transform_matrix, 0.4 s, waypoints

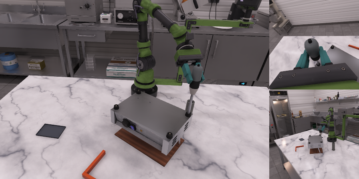R 390 185 333, 82 22 -53, 26 -97 0, 36. Camera 1017 -8 666, -85 -4 -53, -6 100 2
matrix: 0.508 0.257 0.822 0.390 0.132 -0.966 0.221 0.185 0.851 -0.004 -0.525 0.333; gripper: 0.036

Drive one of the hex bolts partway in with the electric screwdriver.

matrix: 0.511 0.257 0.820 0.388 0.134 -0.966 0.220 0.186 0.849 -0.003 -0.528 0.335; gripper: 0.000
